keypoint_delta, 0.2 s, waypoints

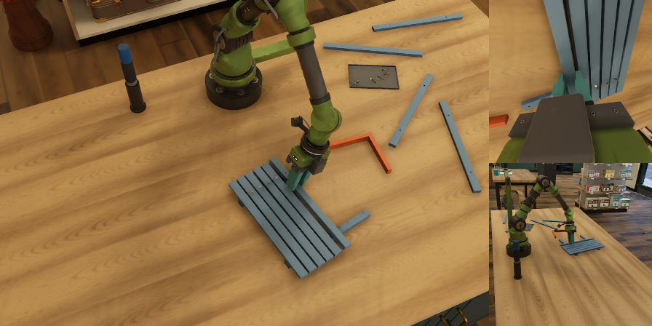R 126 1136 737, -26 95 -17, -79 -31 -53, 21. Camera 1171, 0 82 57, 100 1 0

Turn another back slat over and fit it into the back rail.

R500501499512505508488495492
